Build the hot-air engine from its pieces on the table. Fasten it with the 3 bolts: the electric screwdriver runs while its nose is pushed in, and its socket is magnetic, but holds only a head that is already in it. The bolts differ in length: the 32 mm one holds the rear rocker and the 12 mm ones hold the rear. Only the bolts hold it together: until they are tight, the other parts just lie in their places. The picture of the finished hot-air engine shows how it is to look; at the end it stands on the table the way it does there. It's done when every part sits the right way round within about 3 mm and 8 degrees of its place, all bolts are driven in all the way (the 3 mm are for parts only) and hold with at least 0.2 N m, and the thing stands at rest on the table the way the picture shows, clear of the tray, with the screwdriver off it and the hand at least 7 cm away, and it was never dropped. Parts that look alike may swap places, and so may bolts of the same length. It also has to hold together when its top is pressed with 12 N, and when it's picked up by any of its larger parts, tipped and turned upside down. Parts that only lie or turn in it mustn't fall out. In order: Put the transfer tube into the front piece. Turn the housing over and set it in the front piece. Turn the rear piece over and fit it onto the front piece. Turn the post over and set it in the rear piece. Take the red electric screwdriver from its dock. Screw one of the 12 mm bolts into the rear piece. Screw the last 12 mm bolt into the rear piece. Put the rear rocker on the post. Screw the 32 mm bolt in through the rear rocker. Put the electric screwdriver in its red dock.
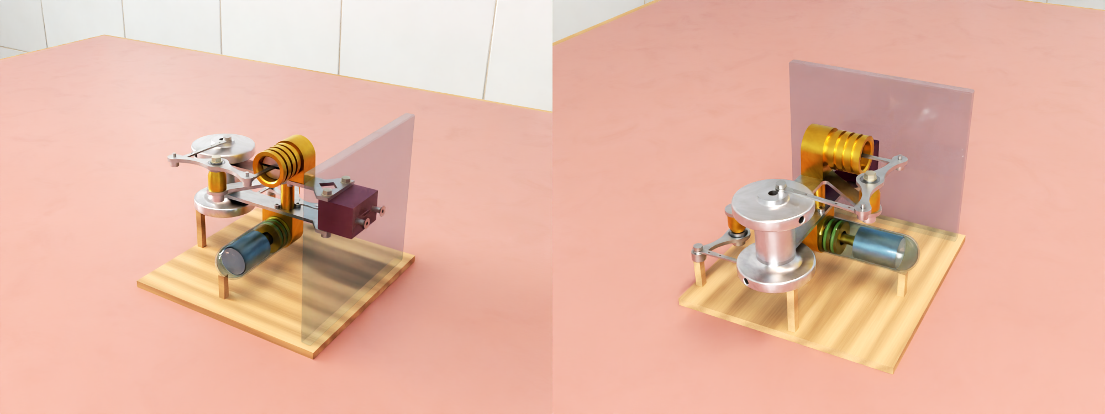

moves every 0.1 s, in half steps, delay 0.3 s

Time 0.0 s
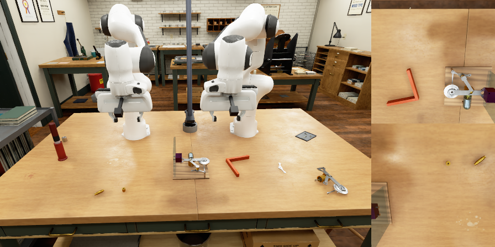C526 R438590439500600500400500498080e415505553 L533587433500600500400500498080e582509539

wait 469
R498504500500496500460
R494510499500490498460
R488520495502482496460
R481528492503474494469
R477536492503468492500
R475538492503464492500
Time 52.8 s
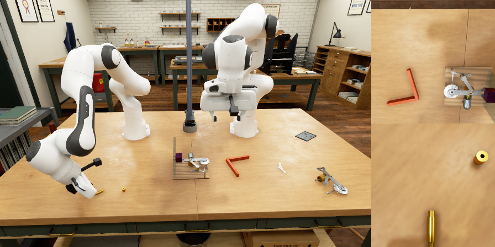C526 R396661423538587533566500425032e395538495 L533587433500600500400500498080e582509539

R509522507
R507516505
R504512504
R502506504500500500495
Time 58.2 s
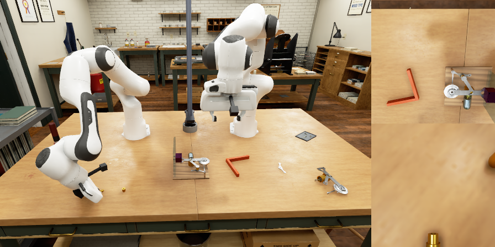C526 R399668427538586533566500425011e389540495 L534587433500600500400500498080e582509539

R526406504494500505500
R533400505494498505500
R537398505494498505500
R537400505494498505500
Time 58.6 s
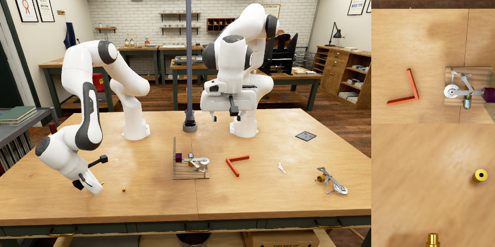C526 R403651427536588530565499424011e393530502 L534587433500600500400500498080e582509539

R539402509493500507500
R547406512491498509500
R558420517485498513500
R570446522477498518500
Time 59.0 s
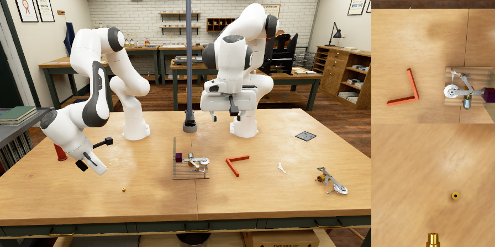C526 R411630429532592525566498425011e400519515 L534587433500600500400500498080e582509539

R579472527472496523500
R579488531470496525500
R577496531468496527500
R575500530468496527500
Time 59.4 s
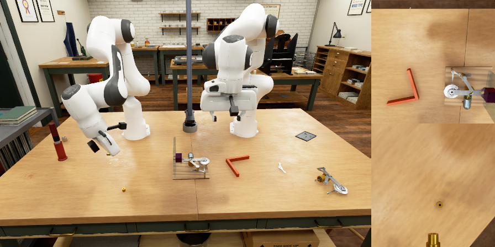C526 R423621433521597513567495426011e410510529 L534587433500600500400500498080e582509539

R575500530470496527500
R575498532470496527500
R575498532470496527500
R577500529472496527500
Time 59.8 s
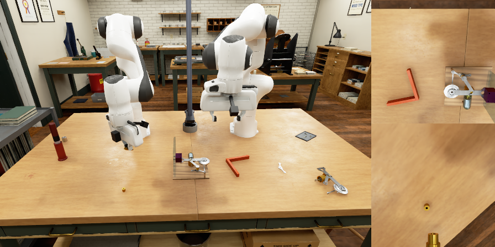C526 R439620439501600491570493429011e417507541 L534587433500600500400500498080e582509539

R577500527472496527500
R577498529472496527500
R577498529472496527500
R577500529474496526500
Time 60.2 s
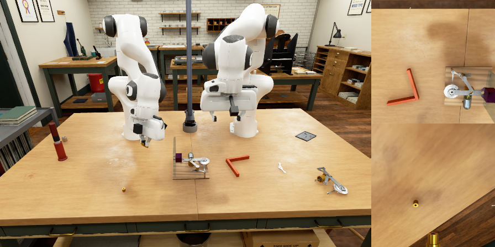C526 R457620446480593468574493433011e421507546 L534587433500600500400500498080e582509539

R577500529474498528500
R577498529472498529500
R579504531472498529500
R581514535472498529500
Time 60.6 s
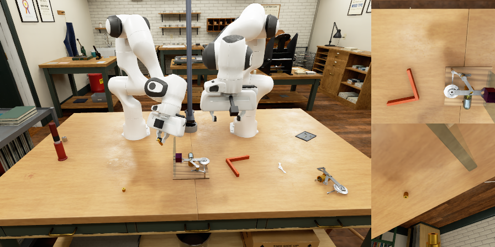C526 R470620451466582453576495435011e425507544 L534587433500600500400500498080e582509539

R580532537474498526500
R574556538478498522500
R559572535484498520500
R549578534489498515500
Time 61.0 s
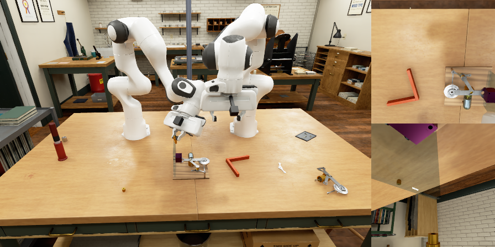C526 R489624459451561438577497437011e429512529 L534587433500600500400500498080e582509539

R539572529493500511500
R524564522495500507500
R511552511
R504542504e516530475
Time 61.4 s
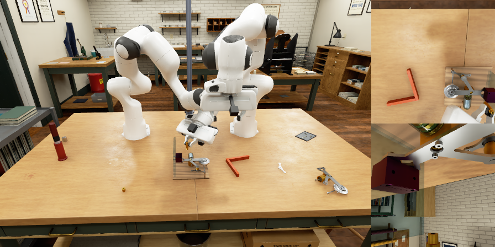C526 R499638465446551433578500437011e441526513 L534587433500600500400500498080e582509539

R500526500
R500512500
R500502500
hold
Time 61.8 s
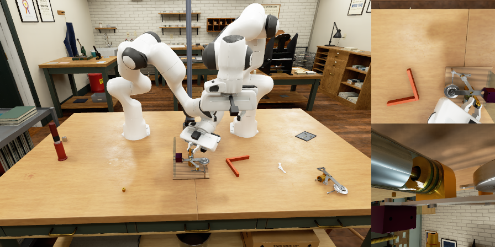C526 R500646466446550433578499437011e446532508 L534587433500600500400500498080e582509539

hold
hold
hold
hold
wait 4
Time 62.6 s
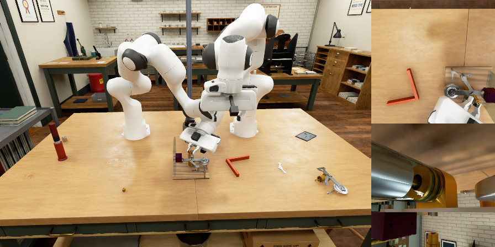C526 R500646466446551433578500437011e446532508 L534587433500600500400500498080e582509539

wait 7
R500504500500500502500
R500510502
R500514502
R502512502
R502510502
R500508502
R498506500
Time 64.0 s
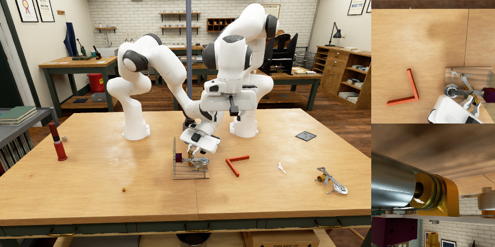C526 R500648466446550433578500437011e447534507 L534587433500600500400500498080e582509539

hold
R500502500
hold
hold
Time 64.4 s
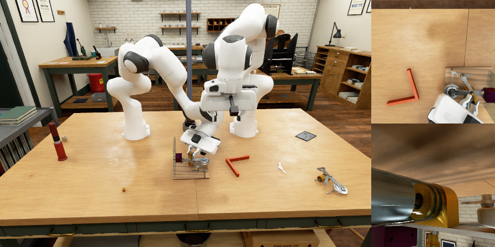C526 R500649466446550433578500437011e447535506 L534587433500600500400500498080e582509539

Re514490521
hold
R502498500500500500500
hold
hold
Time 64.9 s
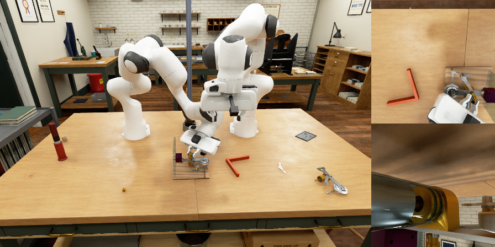C526 R500650466446550433578500437011e449534509 L534587433500600500400500498080e582509539

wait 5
R500502500
R500504500
R500506500
R500508500
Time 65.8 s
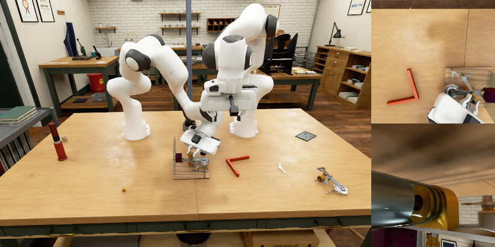C526 R500650466445550433578501437011e449534509 L534587433500600500400500498080e582509539

R500508500
hold
R500506500
R500506500
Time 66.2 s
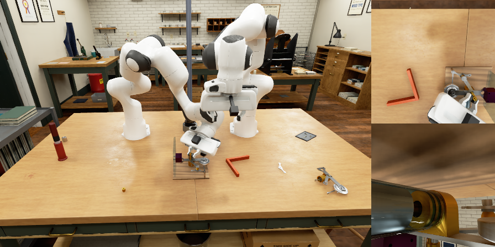C526 R500651466445550433578501437011e450535508 L534587433500600500400500498080e582509539

R500506500
hold
hold
hold
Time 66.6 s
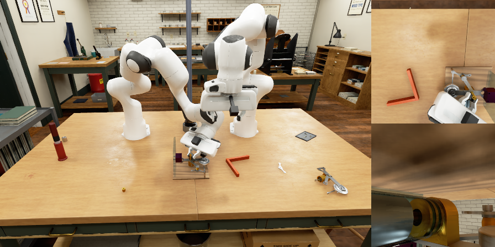C526 R500652466445550433578501437011e450535508 L534587433500600500400500498080e582509539

hold
Re516490523
R500502500500500500515
R500502500500500500513
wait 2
R500500500
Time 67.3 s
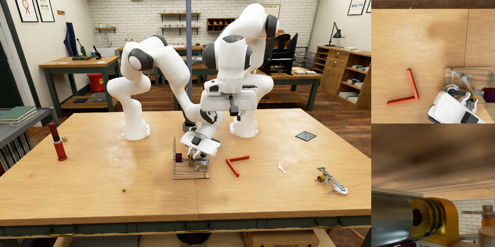C526 R500652466445550433578501437012e452534511 L534587433500600500400500498080e582509539

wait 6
Re509494515
hold
hold
hold
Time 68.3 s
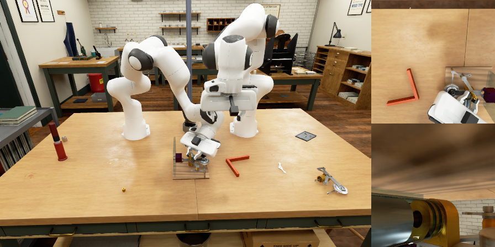C526 R500652466445550433578501437024e453534511 L534587433500600500400500498080e582509539

hold
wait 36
R502494502
R507482509
R511466511
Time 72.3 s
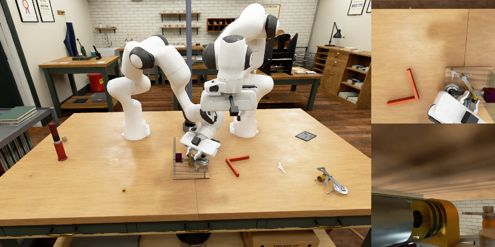C526 R500652466445550433578501437024e453533512 L534587433500600500400500498080e582509539

R509456509500500498500
R499446494500502498524
R488432475500502496500
R476420458499504494500
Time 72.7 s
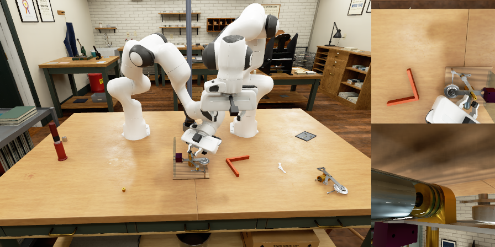C526 R501646468446550433578500437024e452530515 L534587433500600500400500498080e582509539

R467412449499504492500
R463414443499506492500
R455420440497508490500
R444432435497508486500
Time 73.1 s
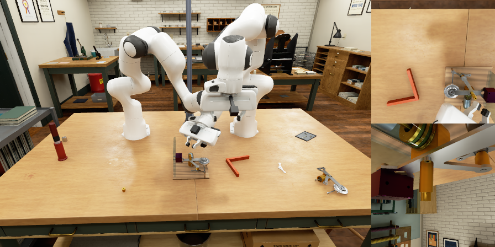C526 R496628459446552434576496436028e443520522 L534587433500600500400500498080e582509539

R434446430496510482500
R424462430498512482500
R416480431498514480500 L500500500
R410492436498514478500
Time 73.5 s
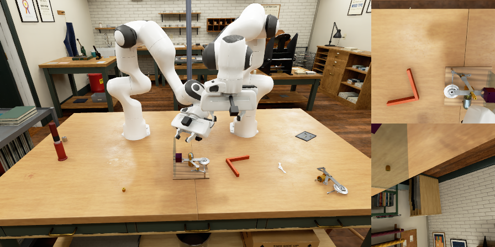C526 R484615446448556436571487431048e433513530 L534587433500600500400500498080e582509539

R408500438496514478500
R407500442496514478500
R403500446498516478500
R399498451498516478500
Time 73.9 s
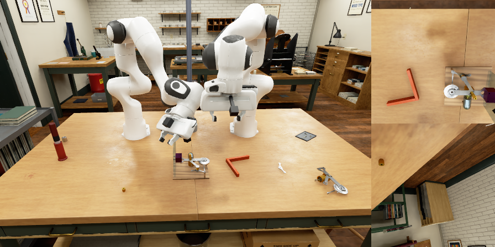C526 R468614434450562439562477425048e427511532 L534587433500600500400500498080e582509539

R398500459498516478500
R397500465498516478500
R395498469498516480500
R393500473498516480500
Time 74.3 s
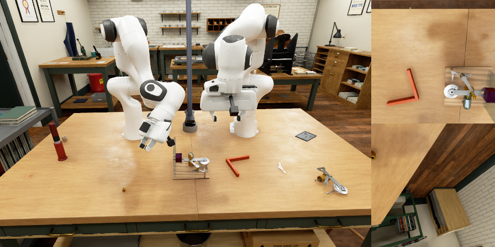C526 R448614424453568444549467419048e421510533 L534587433500600500400500498080e582509539

R392502479498518480500
R392502485498518480500
R391502490500518480500
R389500494500518482500
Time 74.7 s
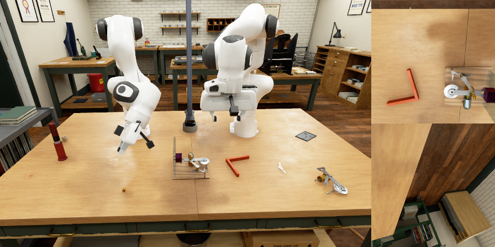C526 R426614419457574448533460415048e415509533 L534587433500600500400500498080e582509539

R390500500500518482500
R392500505498518482500
R390500510498520482500
R391500516500520482500
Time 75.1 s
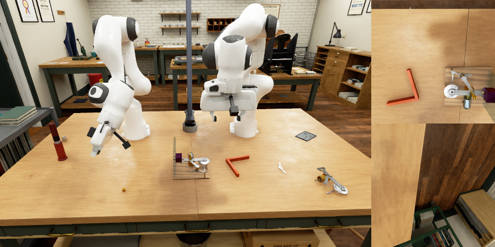C526 R401614418462580454514456411048e410509533 L534587433500600500400500498080e582509539

R391498520500520482500
R394498525501520484500
R396498529501522484500
R397498533501522484500
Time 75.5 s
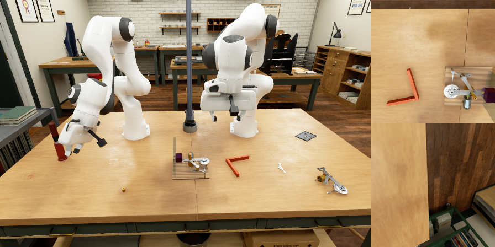C526 R378614421467585459495455411048e406509534 L534587433500600500400500498080e582509539

R397502537501522486500
R399504541503520486500
R400504547503522486500
R400502553503522486500
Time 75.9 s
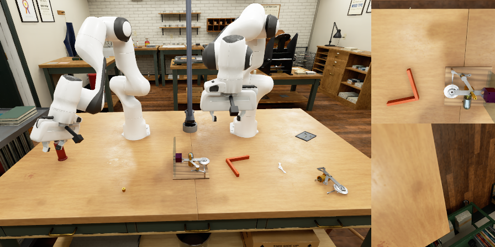C526 R357614428471589465477458412048e402509536 L534587433500600500400500498080e582509539

R405502559503522486500
R411502564503522488500
R414500568503524488500
R418500571505524488500
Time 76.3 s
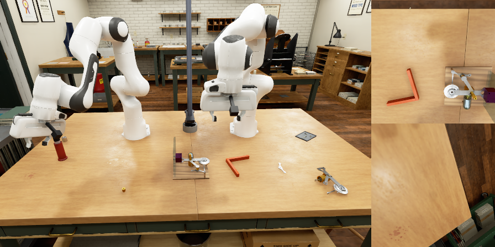C526 R337614439476593470459463416048e399509537 L534587433500600500400500498080e582509539

R420500575505524488500
R424500577505524488500
R425500581505524488500
R431502586505522488500
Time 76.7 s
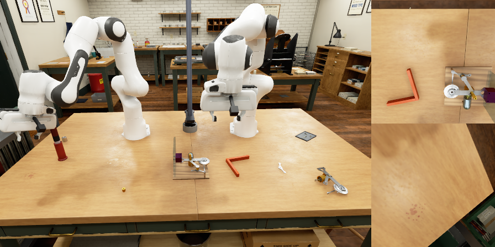C526 R320615455481595477443470424048e397509540 L534587433500600500400500498080e582509539

R440504592505524490500
R448502597505524490500
R455498600507524489500
R461498604507524489500
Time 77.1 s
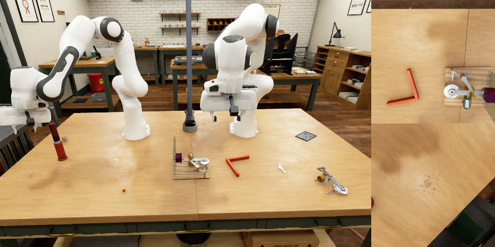C526 R308615470485597482430477432048e394509543 L534587433500600500400500498080e582509539

R465498605507524489500
R471502609507524489500
R480504610509524491500
R489512607509524491500
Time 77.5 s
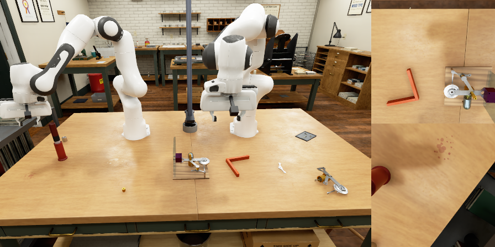C526 R299615492491599488418485445048e394508548 L534587433500600500400500498080e582509539

R497528605507522491500
R503546598505518493500
R510566585506516495500
R514580571506512495500
